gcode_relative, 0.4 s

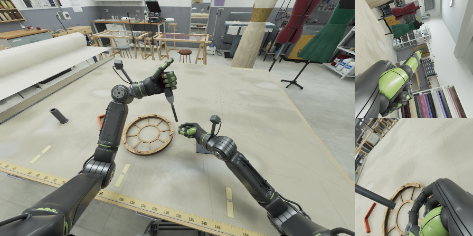R 457 -3 937, 22 95 -24, 89 -30 -34, 0, tips 19 41 106, 20 53 107, 7 45 63, -10 43 56, -22 42 51. L 509 -4 1174, -36 -86 35, -89 44 16, 0, tips 65 -95 79, 22 -33 66, 5 -32 67, -11 -31 67, -29 -45 76. Base. Head 0 45. Camera 104 0 1365, 70 0 -71, 0 -100 0

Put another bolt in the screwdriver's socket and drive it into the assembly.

T1 G91 G1 X3.6 Y3.9 Z11.0 A-0.3 B0.1 C0.0 S0.0
